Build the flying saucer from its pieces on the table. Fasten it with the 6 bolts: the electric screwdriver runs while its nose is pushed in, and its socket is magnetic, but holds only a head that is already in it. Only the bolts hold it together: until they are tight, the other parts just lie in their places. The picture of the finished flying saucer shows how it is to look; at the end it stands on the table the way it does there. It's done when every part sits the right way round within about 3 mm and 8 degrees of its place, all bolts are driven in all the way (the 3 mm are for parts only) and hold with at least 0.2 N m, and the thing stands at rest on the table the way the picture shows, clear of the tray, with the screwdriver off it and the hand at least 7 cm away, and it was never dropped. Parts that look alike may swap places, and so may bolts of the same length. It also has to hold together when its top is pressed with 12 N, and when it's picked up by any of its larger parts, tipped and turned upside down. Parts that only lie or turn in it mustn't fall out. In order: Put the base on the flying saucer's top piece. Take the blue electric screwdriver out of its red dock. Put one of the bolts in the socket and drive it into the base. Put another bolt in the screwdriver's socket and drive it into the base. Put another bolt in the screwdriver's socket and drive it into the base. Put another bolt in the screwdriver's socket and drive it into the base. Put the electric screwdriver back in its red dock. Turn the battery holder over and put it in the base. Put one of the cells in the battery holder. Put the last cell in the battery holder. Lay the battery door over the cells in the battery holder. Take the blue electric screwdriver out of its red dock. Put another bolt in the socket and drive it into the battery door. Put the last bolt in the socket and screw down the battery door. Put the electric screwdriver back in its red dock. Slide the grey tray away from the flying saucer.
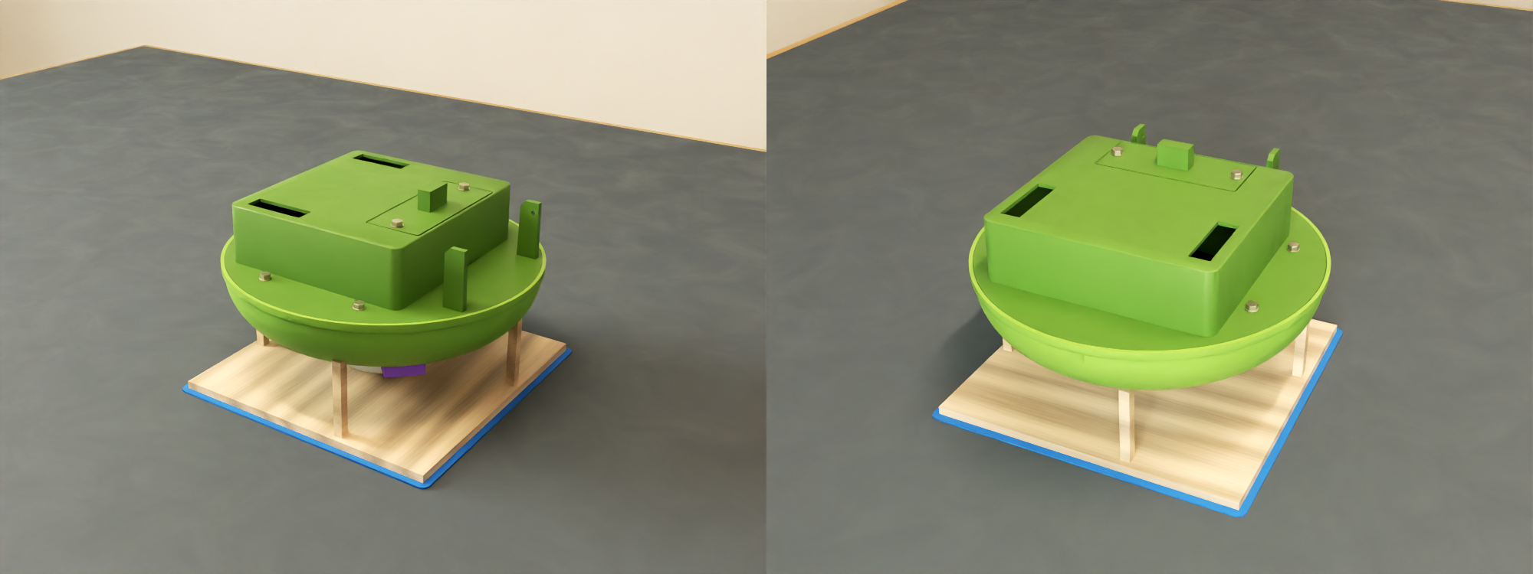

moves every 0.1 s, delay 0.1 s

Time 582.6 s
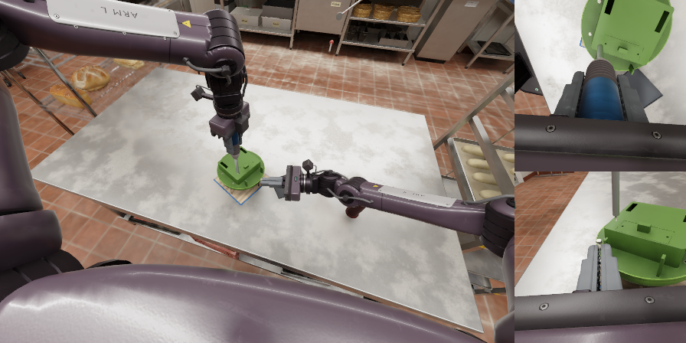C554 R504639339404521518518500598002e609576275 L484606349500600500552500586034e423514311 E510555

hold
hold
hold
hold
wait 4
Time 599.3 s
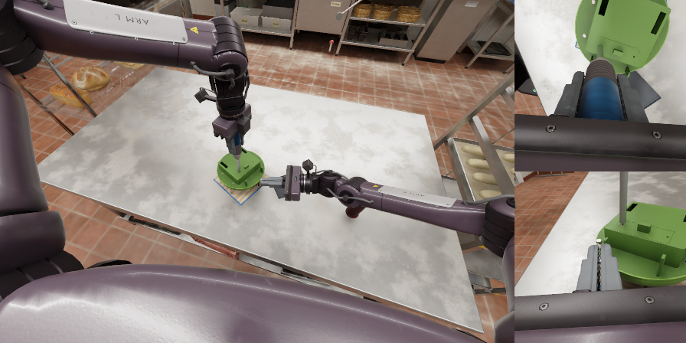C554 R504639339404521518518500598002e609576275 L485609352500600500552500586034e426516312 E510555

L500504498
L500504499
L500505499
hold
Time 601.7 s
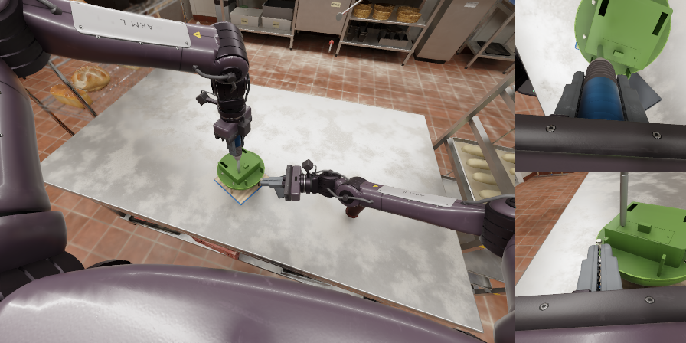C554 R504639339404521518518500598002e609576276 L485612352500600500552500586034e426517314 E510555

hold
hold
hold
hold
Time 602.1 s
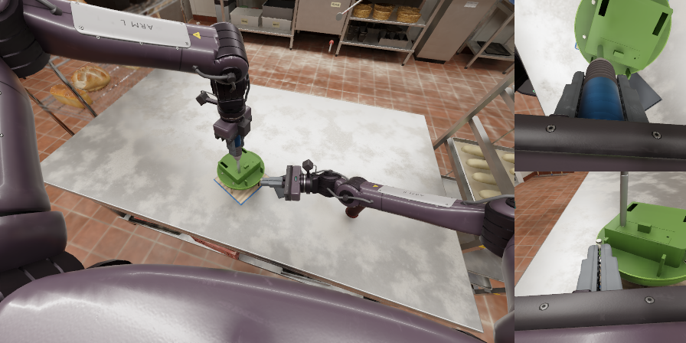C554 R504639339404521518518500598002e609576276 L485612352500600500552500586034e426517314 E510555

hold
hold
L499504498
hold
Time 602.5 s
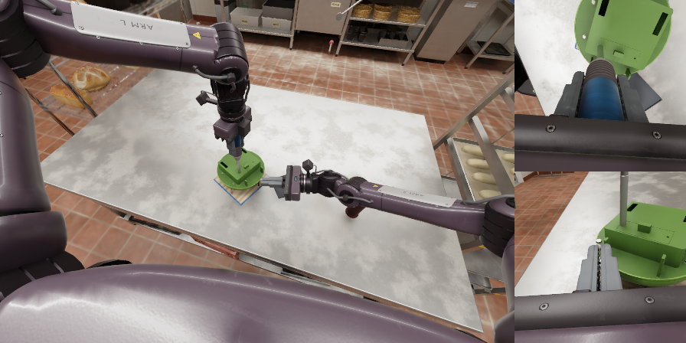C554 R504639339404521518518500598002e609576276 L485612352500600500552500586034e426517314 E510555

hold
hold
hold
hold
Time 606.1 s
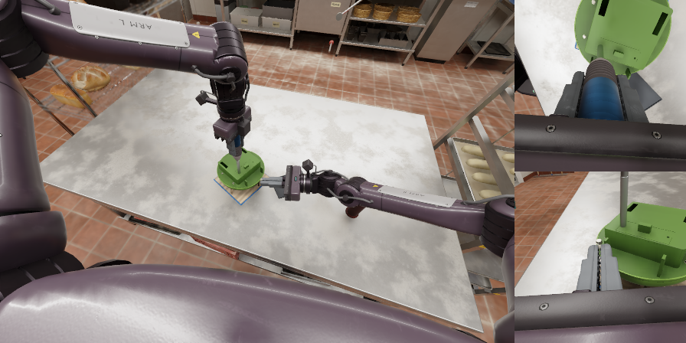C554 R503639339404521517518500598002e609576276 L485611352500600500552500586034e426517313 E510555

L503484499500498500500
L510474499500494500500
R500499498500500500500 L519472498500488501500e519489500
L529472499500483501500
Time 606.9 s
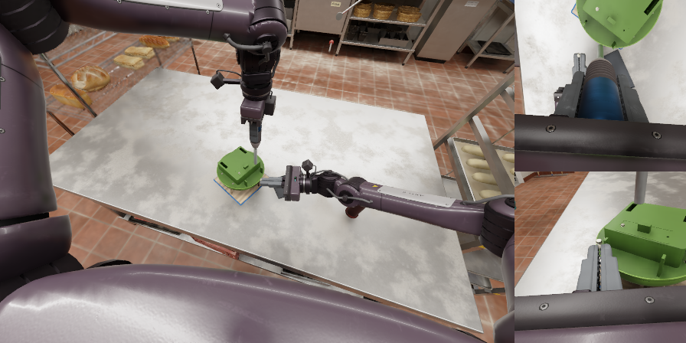C554 R503639339404521517518500598002e608576275 L501596351499600500521500598034e438510312 E510555

L507506487
L504506490
L502503494
L500500496
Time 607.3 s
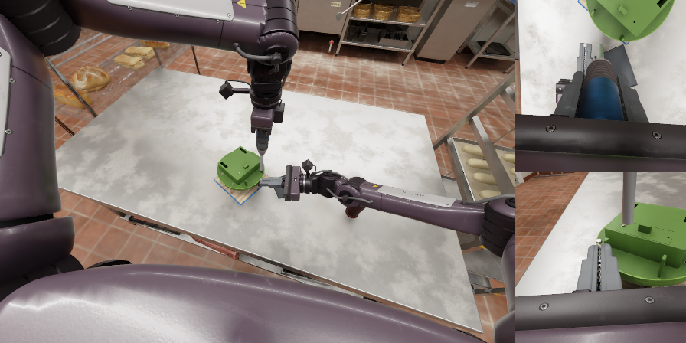C554 R503639339404521517518500598002e609576276 L505598346499600500517500599034e441510312 E510555

hold
hold
hold
hold
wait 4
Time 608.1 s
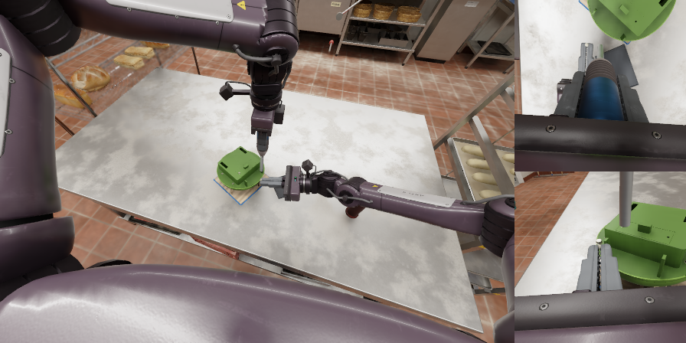C554 R503639339404521517518500598002e609576276 L505598346499600500517500598034e440511312 E510555

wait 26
L499499495
L499500489
L498502485
L498503484
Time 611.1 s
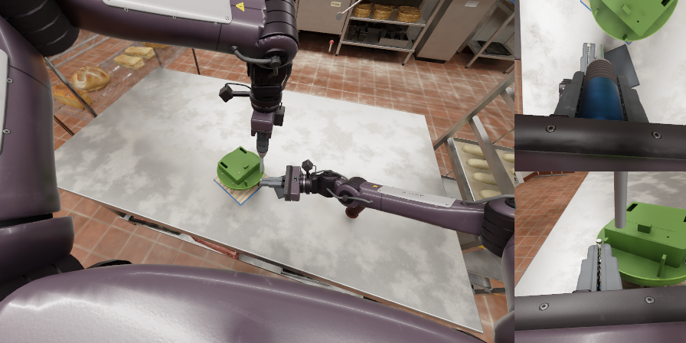C554 R503639339404521517518500598002e608576275 L505599344499600500517500598034e440511312 E510555

L498504488
L498505493
L499504497
L500502498
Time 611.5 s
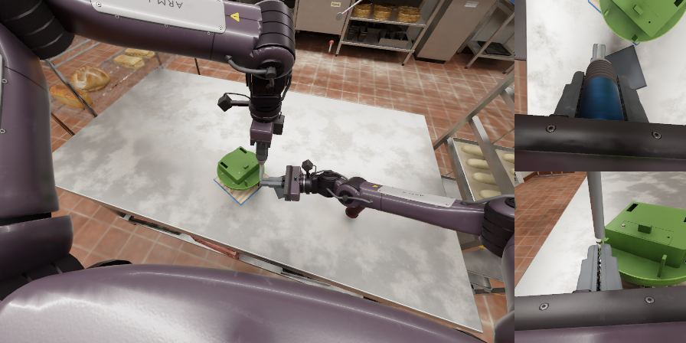C554 R503639339404521517518500598002e609576276 L504601339499600500517500598034e438512313 E510555

L500500499
L499499499
hold
L498499498
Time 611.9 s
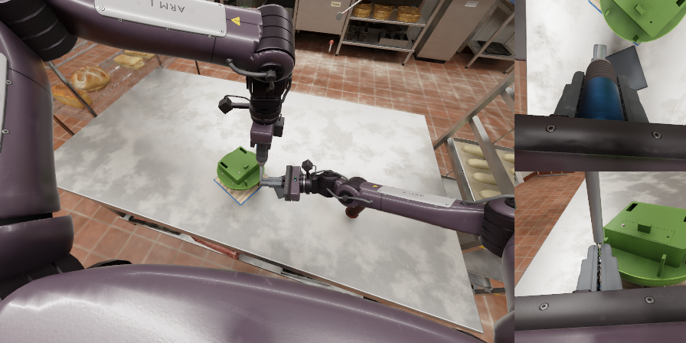C554 R503639339404522517518500598002e608576276 L505602339499600500517500598034e438512313 E510555

L499499498501502500500
L499499497501505500500
R500498499 L500499498500509500500
L500499499500514500500e505496498
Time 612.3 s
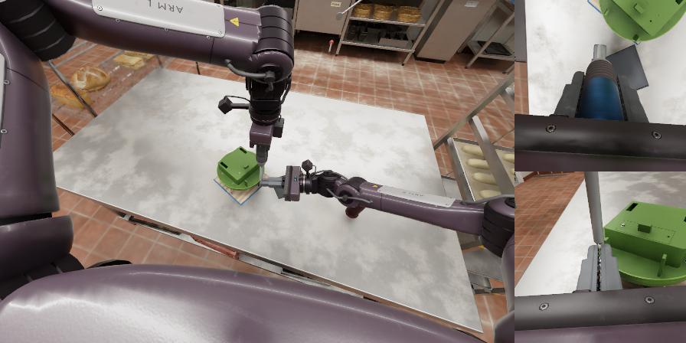C554 R503639339404522517518500598002e609576276 L505602339499600501521499598034e437512313 E510555

L499500500500518500500
R499498499 L498500500500521500500
L498500499500523500500
L498500498501526500500
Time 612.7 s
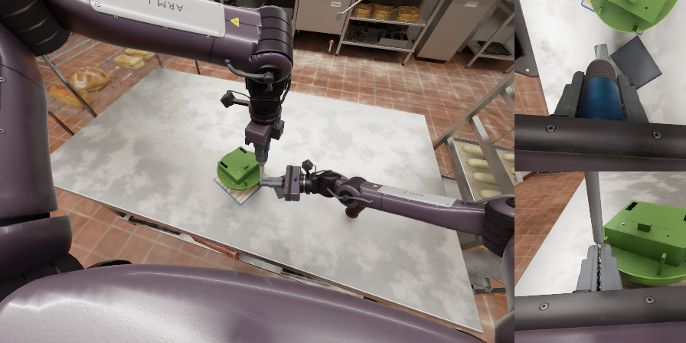C554 R503639339404522518518500598002e609575276 L504602339500600500546500589034e438510312 E510555

L499501498501527500500e505494497
L499501498500527500500
L499500498501527500500
L499500498501527500500
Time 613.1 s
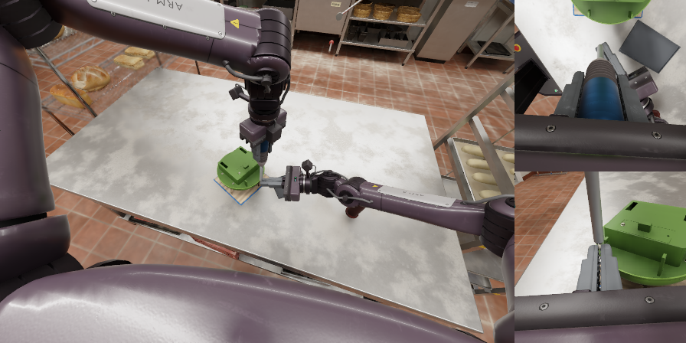C554 R503639339404522518518500598002e609576276 L504602339500600500577500564034e439508310 E510555

L499500499500527500500
L499500499500527500500e506494496
L499500499500527500500
L499499499501527500500
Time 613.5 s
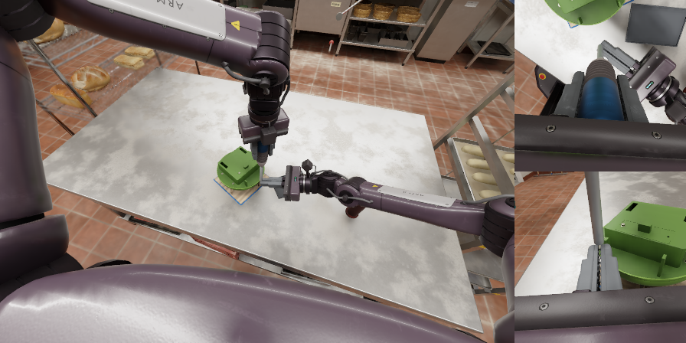C554 R503639339404522518518500598001e609576275 L504603339500600500598500521034e440504308 E510555

L499499499501527500500
L499499499500527500500
L499499499500527500500
L499499499501527499500e505494495
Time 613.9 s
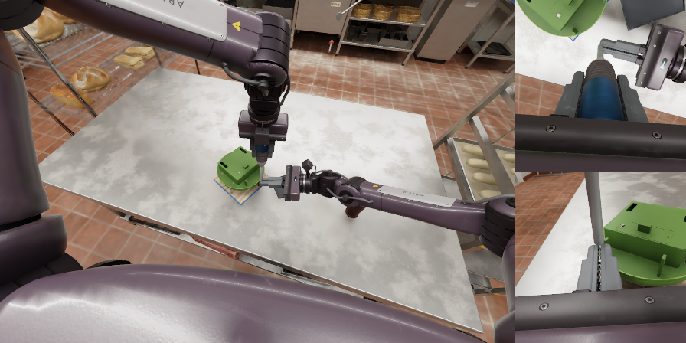C554 R503639339404522518518500598001e609576276 L504602339500600500599500485034e441502307 E510555

L499499499501526499500
L499499499500525500500
L499499499500523500500e502503503
L499499499500519499500
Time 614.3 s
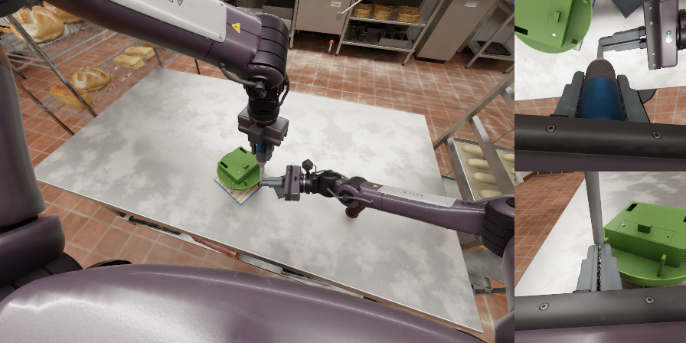C554 R503639339404522518518500598001e609575276 L504602339500600499585500447034e443500305 E510555

L499500500
L499500499500499500500
L500499498501496500500
hold
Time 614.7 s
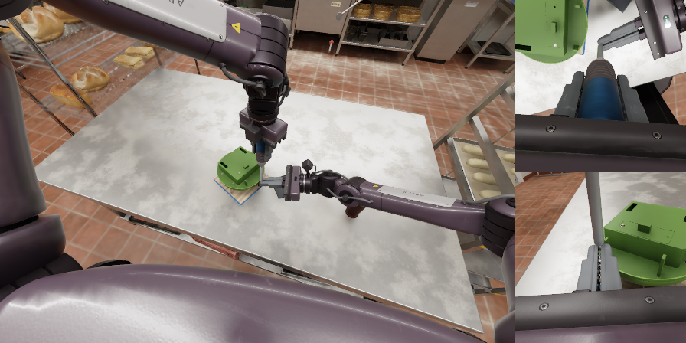C554 R503639339404522517518500598002e609576276 L504603339500600499576499435034e442500305 E510555

L499499499
hold
hold
hold
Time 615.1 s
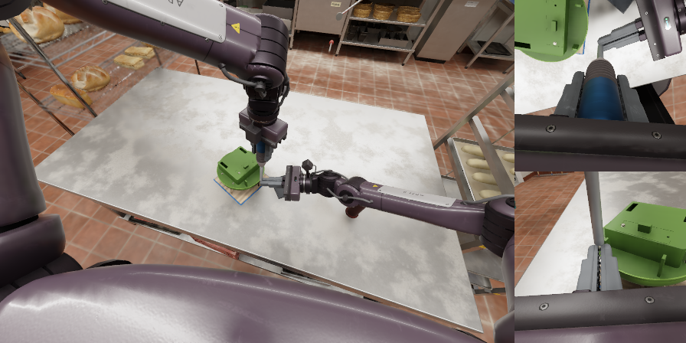C554 R503639339404522517518500598002e609576276 L504603339500600500577500436034e442500305 E510555

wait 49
R499499499500500500514
R499499499500500500508
hold
hold
hold
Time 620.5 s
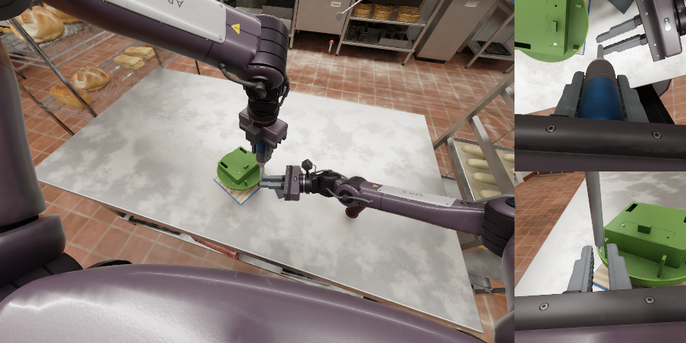C554 R503639339404522517518500598016e609576276 L504603339500600500577500436034e442501305 E510555

hold
hold
hold
hold
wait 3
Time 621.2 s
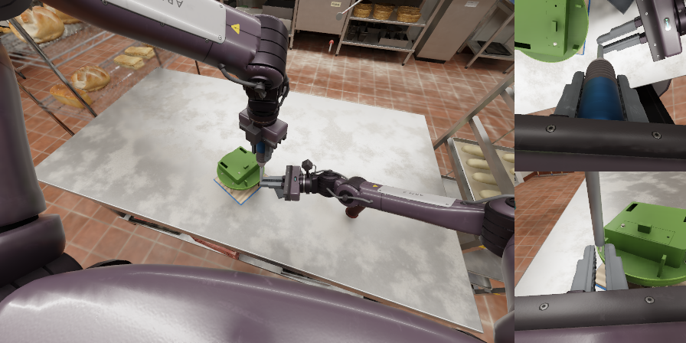C554 R503639339404522517518500598009e609576276 L504603339500600500577500436034e442501305 E510555

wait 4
R500499499
R502499498 L499495499
R505498498 L499492500500499500500
R508497497 L499489504500494500500
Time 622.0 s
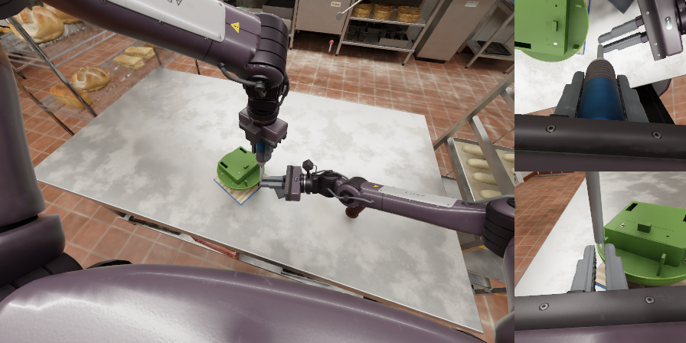C554 R504639339404522517518500598009e609575275 L504602339500600500577500436034e442500305 E510555

R510497496 L498488510500486500500
R508497497 L496492518500476500500
R505498498 L495497525500467500500
R502499499 L494502531500461500500
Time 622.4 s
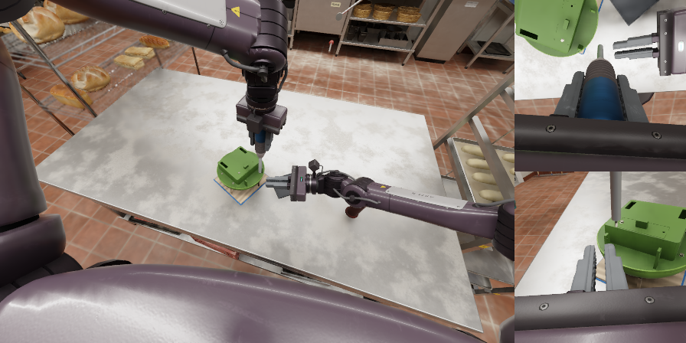C554 R508638338404522518518500598009e611574274 L503599346500600500592500460034e442501306 E510555

L494504533501459500500
L494506531501460500500
L494507528501463500500
L495509520500473500500
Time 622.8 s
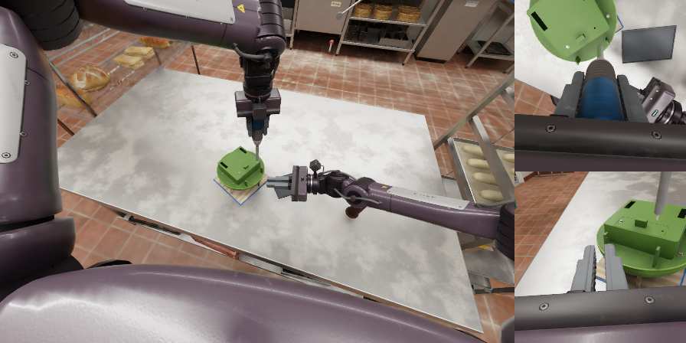C554 R508638338404522517518500598009e612574273 L501601360500600500598500521034e444509311 E510555

L496510512500483500500
L498509505501491500500
L499506501
hold
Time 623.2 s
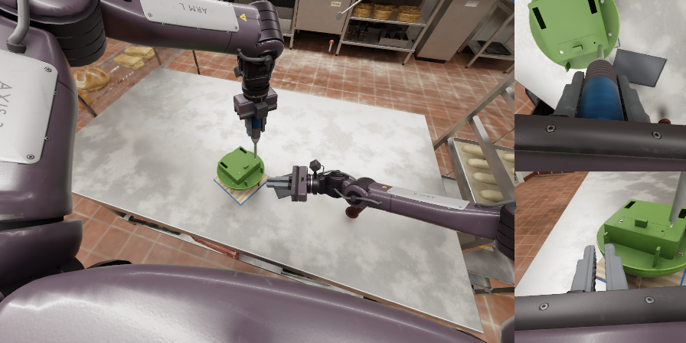C554 R508638338404522517518500598009e612574273 L500606365500600500590500543034e446514314 E510555

hold
L499498498
hold
hold
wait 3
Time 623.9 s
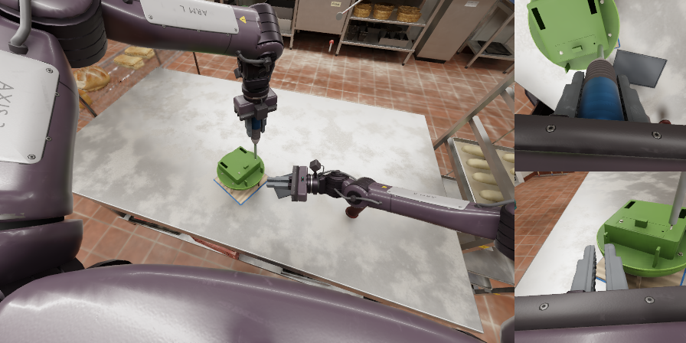C554 R508638338404522517518500598009e612574273 L500607365500600500590500543034e446515315 E510555

hold
hold
hold
hold
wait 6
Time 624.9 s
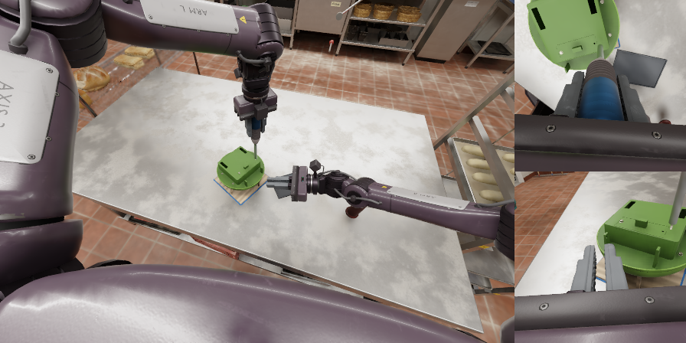C554 R508638338404522517518500598009e612574273 L500607365500600500590500543034e446515315 E510555

hold
hold
hold
hold
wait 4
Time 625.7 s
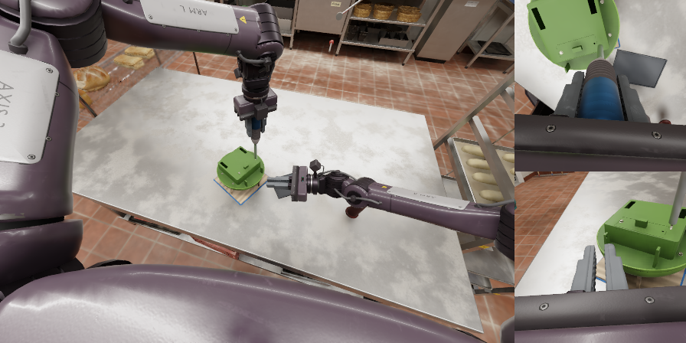C554 R508638338404522517518500598009e612574273 L500607365500600500590500543034e446515315 E510555

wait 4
L498499498
L496500497
L494501497e499499500
L493501497
L494501497
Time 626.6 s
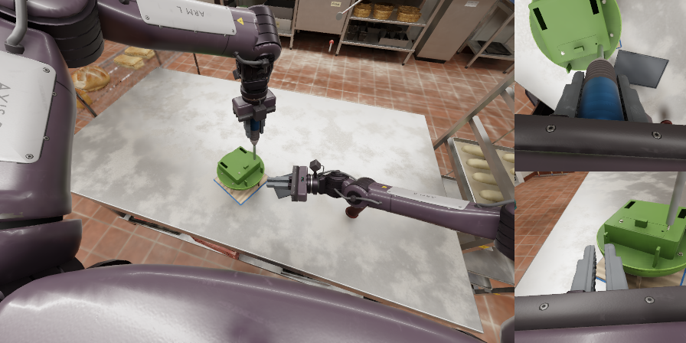C554 R508638338404522517518500598009e612574273 L498607365500600500590500543034e445515315 E510555

L496501497
hold
hold
hold
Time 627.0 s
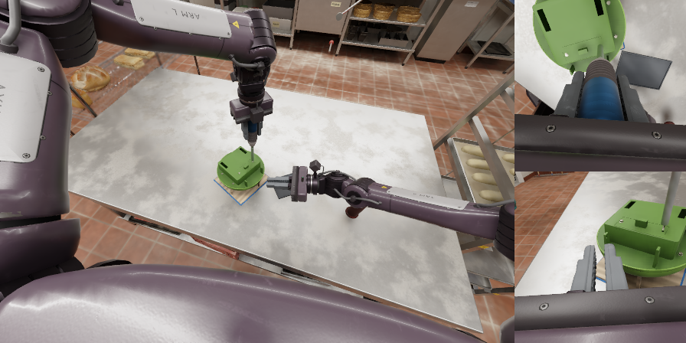C554 R508638338404522517518500598009e612574273 L497609364500600500590500543034e443515315 E510555

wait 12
L499499499
hold
L499500498
hold
L500500498
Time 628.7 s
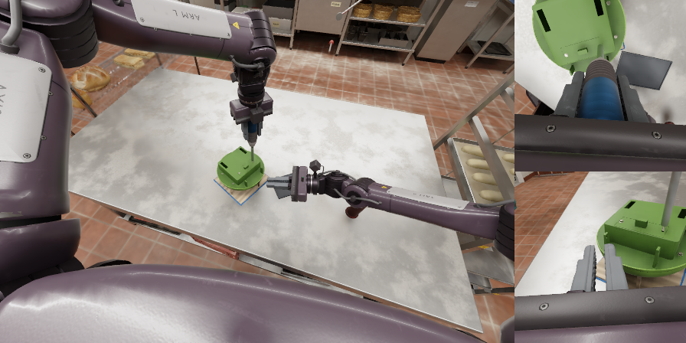C554 R508638338404522517518500598009e612574273 L497609364500600500590500543034e443515315 E510555

L500500499
L499500499
hold
L499500499
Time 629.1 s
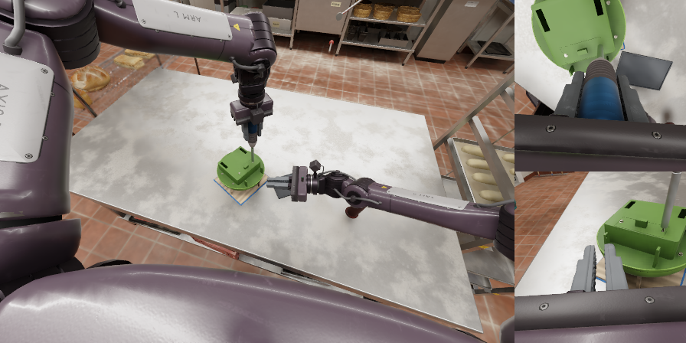C554 R508638338404522517518500598009e611574273 L497610364500600500590500543034e443515315 E510555

hold
hold
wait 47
L499500499
L499502499
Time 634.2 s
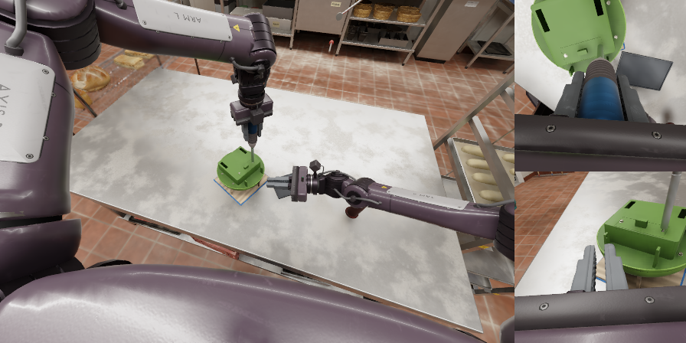C554 R508638338404522517518500598009e612574273 L497610364500600500590500543034e443516315 E510555

L499504499e501510504
Re498499504 L499505499
L499505499
L499505499
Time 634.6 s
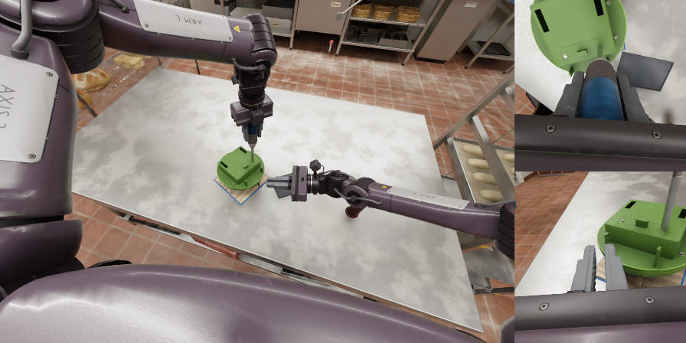C554 R508638338404522518518500598009e611573274 L497611365500600500590500543034e443517316 E510555

hold
hold
hold
L499504499
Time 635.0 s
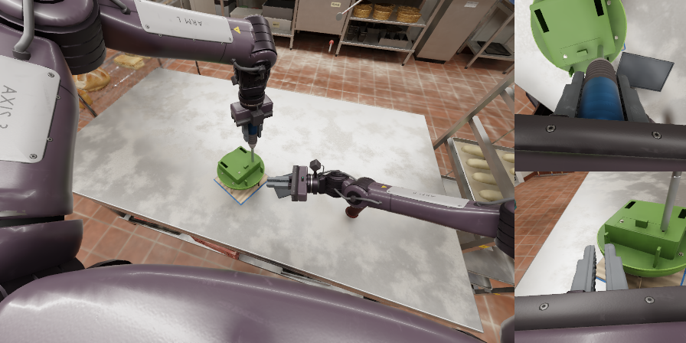C554 R509638338404522518518500598009e611573274 L497611365500600500590500543034e443517317 E510555

hold
hold
hold
hold
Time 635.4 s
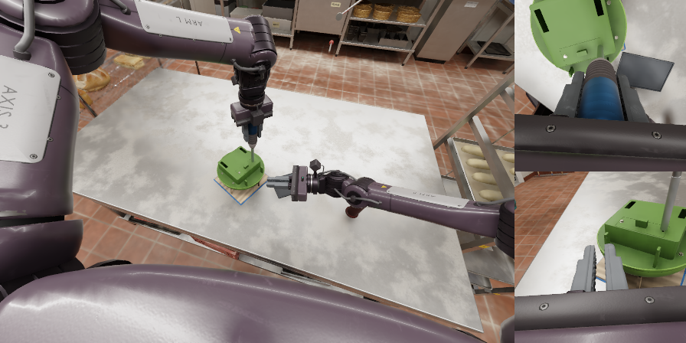C554 R509638338404522517518500598009e611573274 L497611365500600500590500543034e443518317 E510555

hold
hold
L499504499
hold
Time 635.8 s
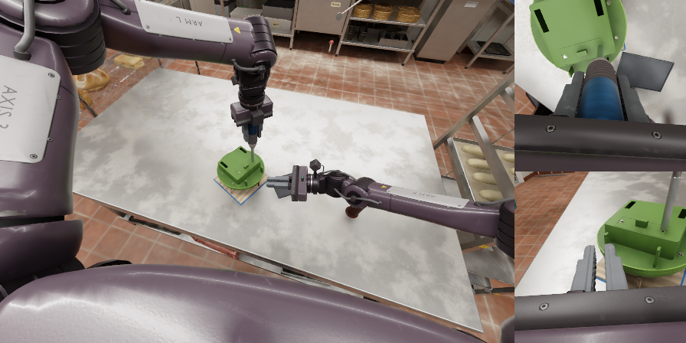C554 R508638338404522517518500598009e611573274 L497611365500600500590500543034e443518317 E510555

L499504498
hold
hold
L499504499
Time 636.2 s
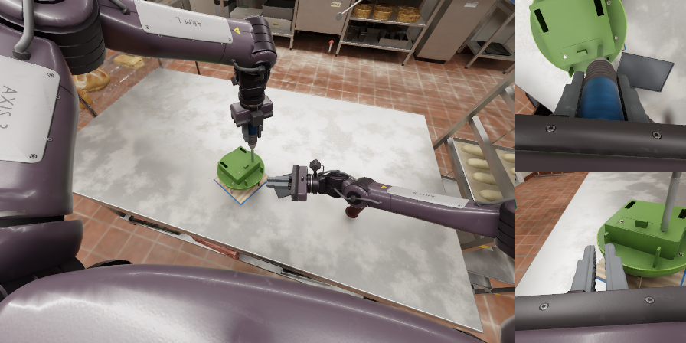C554 R509638338404522517518500598009e611573274 L497611365500600500590500543034e443518317 E510555

hold
hold
hold
L499504498
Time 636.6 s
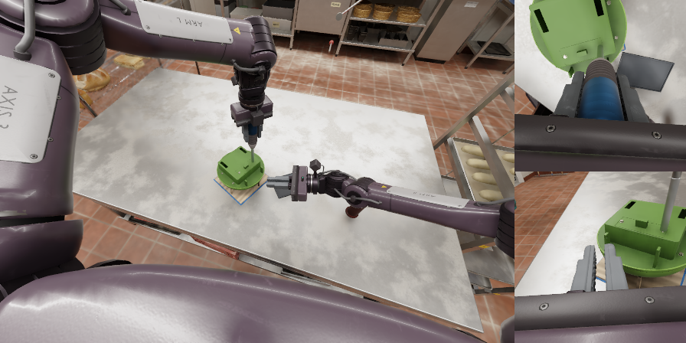C554 R509638338404522517518500598009e611573274 L497611365500600500590500543034e443518317 E510555

hold
hold
L499504499
hold
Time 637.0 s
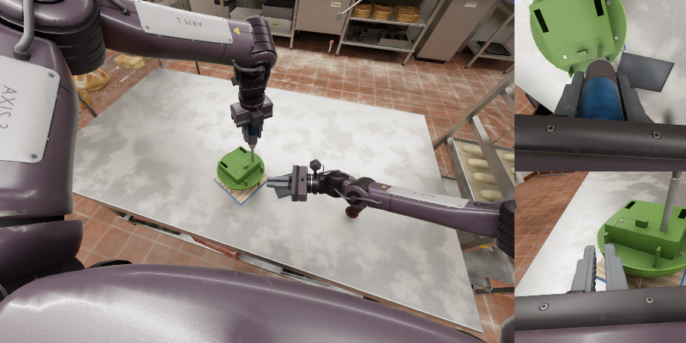C554 R509638338404522517518500598009e611573274 L497612365500600500590500543034e443518317 E510555

hold
L499504498
hold
L499504499
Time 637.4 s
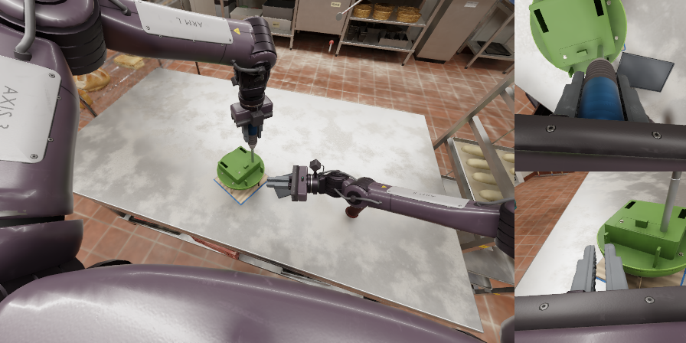C554 R509638338404522517518500598009e611573274 L497612365500600500590500543034e443518317 E510555

hold
hold
hold
hold
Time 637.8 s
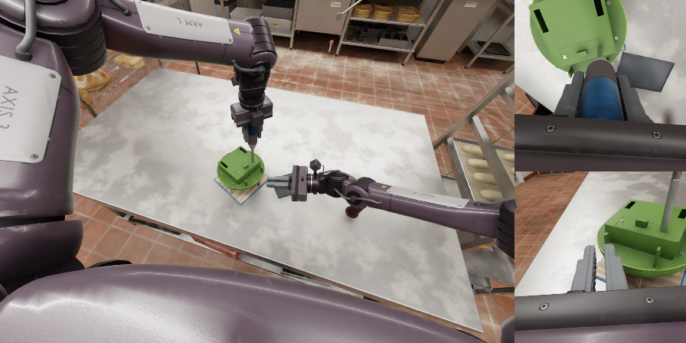C554 R509638338404522517518500598009e611573274 L497612365500600500590500543034e443518317 E510555

hold
hold
hold
hold
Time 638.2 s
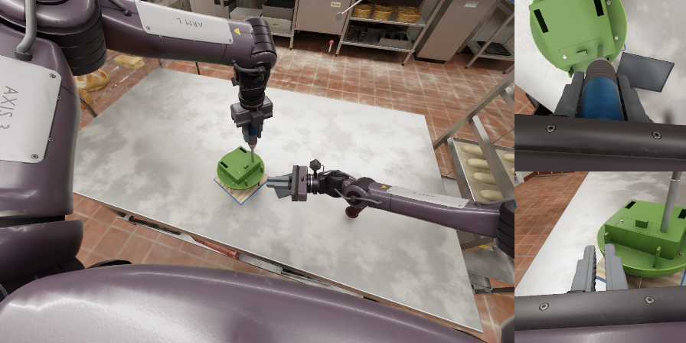C554 R509638338404522517518500598009e611573274 L497612365500600500590500543034e443518317 E510555

hold
hold
hold
hold
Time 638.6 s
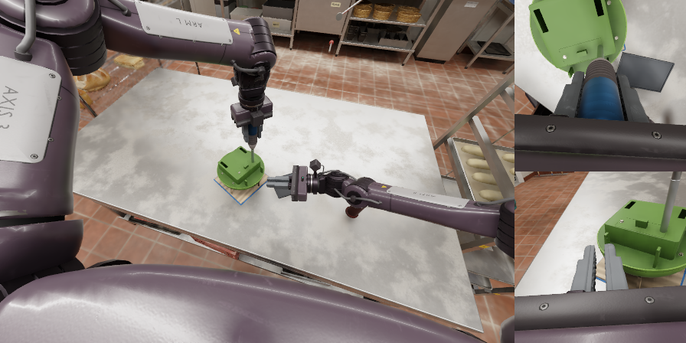C554 R509638338404522517518500598009e611573274 L497612365500600500590500543034e443518317 E510555

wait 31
L499502498
L499500498
L499496499
L499492499
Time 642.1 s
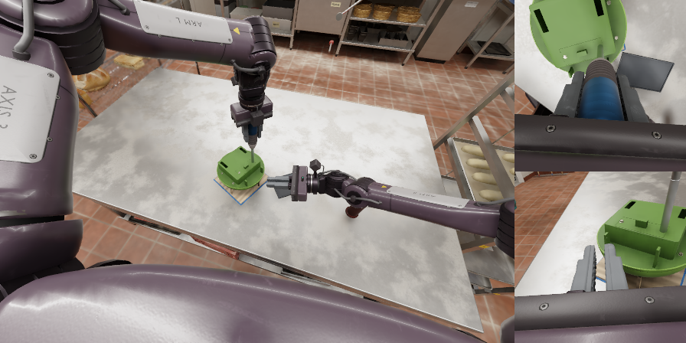C554 R509638338404522517518500598009e611573274 L497611364500600500590500543034e443518317 E510555

L499487498
L500482498
L500485497
L499490498
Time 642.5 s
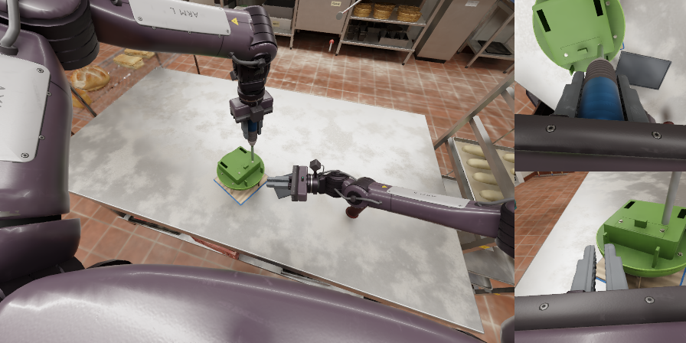C554 R508638338404522517518500598009e612573273 L497607364500600501590500543034e442515315 E510555

L499494499
hold
L499499499
hold
